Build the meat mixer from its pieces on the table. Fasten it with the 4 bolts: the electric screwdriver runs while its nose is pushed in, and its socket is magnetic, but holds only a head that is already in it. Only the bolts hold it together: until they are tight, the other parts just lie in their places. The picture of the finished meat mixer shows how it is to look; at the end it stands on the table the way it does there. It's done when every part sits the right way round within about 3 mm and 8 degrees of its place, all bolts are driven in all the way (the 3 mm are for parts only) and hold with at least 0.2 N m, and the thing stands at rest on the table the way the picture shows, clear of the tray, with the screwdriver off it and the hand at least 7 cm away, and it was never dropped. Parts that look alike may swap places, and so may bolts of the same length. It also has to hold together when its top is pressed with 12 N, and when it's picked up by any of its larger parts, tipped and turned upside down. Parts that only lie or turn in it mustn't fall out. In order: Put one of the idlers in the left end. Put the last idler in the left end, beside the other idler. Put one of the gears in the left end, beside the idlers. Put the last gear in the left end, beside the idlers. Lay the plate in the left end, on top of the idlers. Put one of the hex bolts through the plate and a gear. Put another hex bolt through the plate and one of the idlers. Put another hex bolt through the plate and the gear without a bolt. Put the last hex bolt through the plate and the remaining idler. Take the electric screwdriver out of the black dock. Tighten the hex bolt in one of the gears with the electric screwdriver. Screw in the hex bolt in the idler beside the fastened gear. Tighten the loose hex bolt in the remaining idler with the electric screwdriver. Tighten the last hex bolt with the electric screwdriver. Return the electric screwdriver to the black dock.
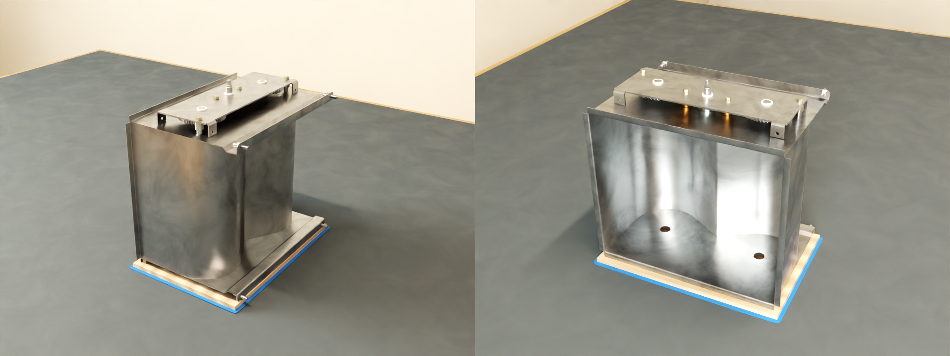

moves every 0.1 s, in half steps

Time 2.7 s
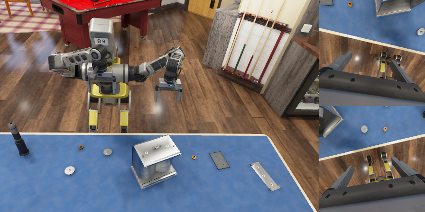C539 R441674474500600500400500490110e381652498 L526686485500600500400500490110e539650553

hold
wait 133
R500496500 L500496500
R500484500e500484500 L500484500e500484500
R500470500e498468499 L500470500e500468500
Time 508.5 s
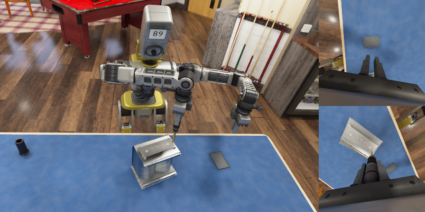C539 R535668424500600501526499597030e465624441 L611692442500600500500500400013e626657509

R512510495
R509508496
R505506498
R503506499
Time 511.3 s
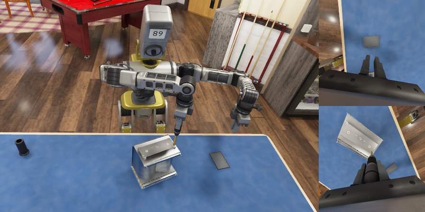C539 R536673423500600502526498597030e467626440 L611692442500600500500500400013e626657509

hold
hold
hold
hold
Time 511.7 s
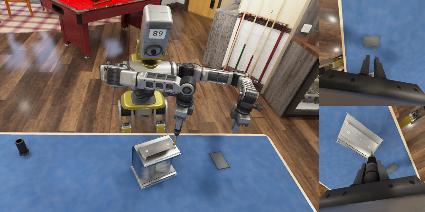C539 R536673423500600502526498597030e467627440 L611692442500600500500500400013e626657509

hold
hold
hold
hold
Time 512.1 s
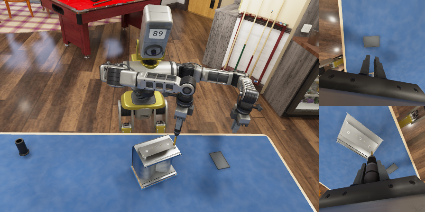C539 R537673423500600502526498597030e467627440 L611692442500600500500500400013e626657509

hold
hold
hold
hold
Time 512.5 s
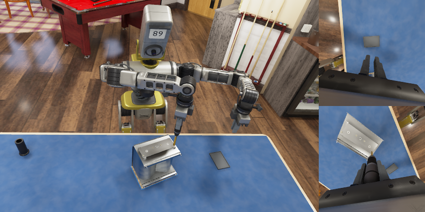C539 R537673423500600502525498597030e467627440 L611692442500600500500500400013e626657509

hold
hold
hold
hold
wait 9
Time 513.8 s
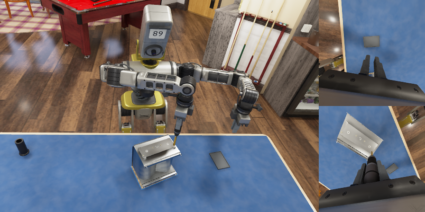C539 R537673423500600502526498597030e467627440 L611692442500600500500500400013e626657509

hold
hold
hold
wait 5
R500510496
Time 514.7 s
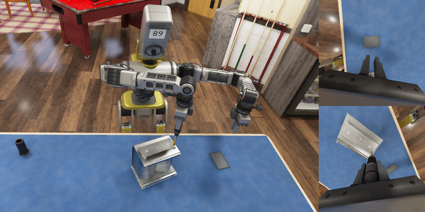C539 R537673423500600502526498597030e467627440 L611692442500600500500500400013e626657509

R500504496
R500496496
R496486495
R487476495496504500500
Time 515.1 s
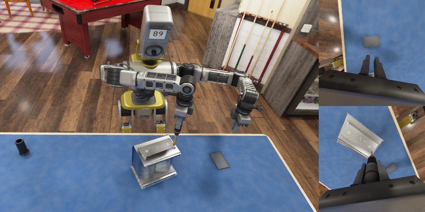C539 R536671423501600502526498597030e467626440 L611692442500600500500500400013e626657509

R468462492496506500500
R448456492498510499500
R430460487500514500500e436474499
R414466482502516501500
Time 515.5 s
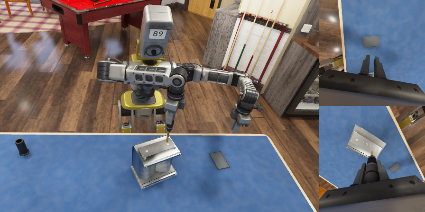C539 R524663420501600500534500594030e457621440 L611692441500600500500500400013e626657509

R405472482502518501500
R401476480500518500500
R401482480500520500500
R401490480500520500500e415498510
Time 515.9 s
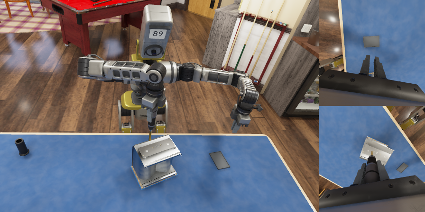C539 R503659416501600500547499588030e439620440 L611692442500600500500500400013e626657509

R408500481500518500500
R422512484502514501500
R440518488502510501500
R463520493499506502500
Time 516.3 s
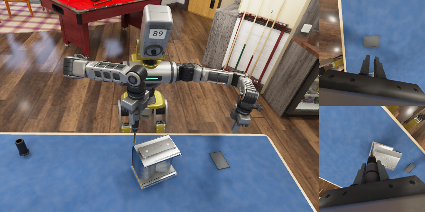C539 R488662413501600500555499583030e424622442 L611692442500600500500500400013e626657509

R481514497
R494506499
hold
hold
R500498500
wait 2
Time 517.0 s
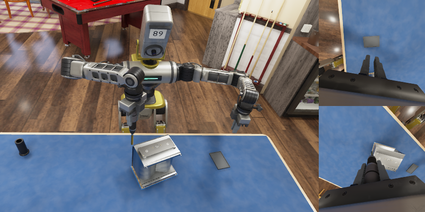C539 R486663413500600500555500583030e421623442 L611692442500600500500500400013e626657509

R497498501500502500500 L497500496 B498500492
R483498502500506500500 L486500483500504500500 B495500476
R460498506501510498500 L469500465500510500500 B490500458
R445498509501512498500 L455498453500514500500 B487501445
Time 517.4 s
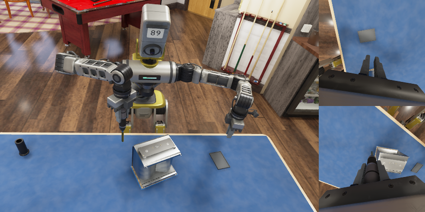C539 R471663418501600500566499575030e412623451 L598692430499600500486500401013e623657499

R449498511500512500500 L454498454500512500500 B486501439
R466498511500508500500 L468500471500508500500 B486501440
R488498505 B488500448
R511498497500498500500 L511500508498498499500 B491500463
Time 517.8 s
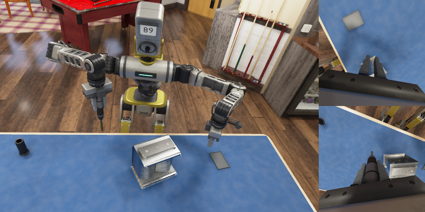C539 R447663432502600500581499559030e394625476 L574692416500600501465501406013e612656476

R535498487499492502500e529486484 L537500525498492499500 B496500482
R551500478501488503500 L556502535499488502500
R551498478502486501500 L556502535499486502500
R535498485500490500500 L537500527500490500500
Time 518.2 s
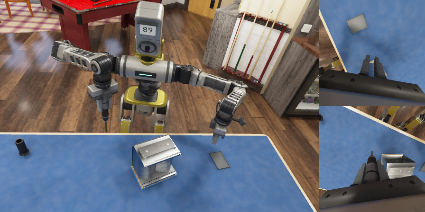C539 R455663429500600501576499565030e400623475 L583692422500600500472499404013e616657482

R515498494 L516498516
hold
hold
hold
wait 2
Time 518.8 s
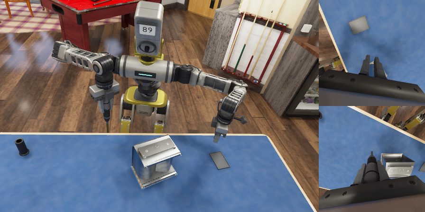C539 R456663428501600500576500565030e402623474 L584692423500600500473500404013e617658484

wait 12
R496498500
R484494500500504500500
R464494503500510500500
R441494504500516500500
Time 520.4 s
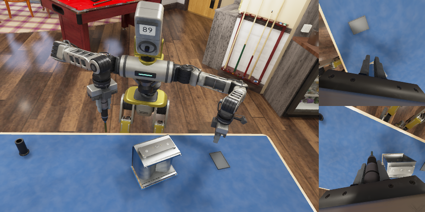C539 R452663429501600500578500562030e399623476 L584692423500600500473500404013e617658484

R418498503500524500500
R401500502500532500500
R391506504500534500500
R390510506500536500500e449520547
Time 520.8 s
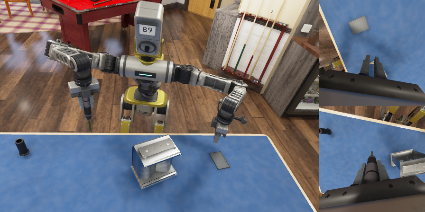C539 R432663429501600500589499545030e388627484 L584692423500600500473500404013e617658484

R392514505500538500500
R393516503499538502500
R392518502501536503500
R392520502502536501500
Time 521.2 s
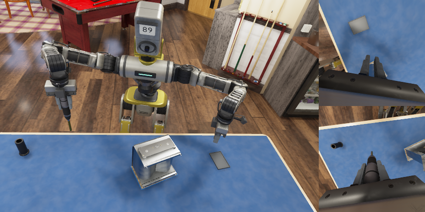C539 R409667430500600500598500519030e379633493 L584692423500600500473500404013e617658484

R393520503500536500500
R392520505500536500500e477520533
R394520506500538500500
R395522504499538502500
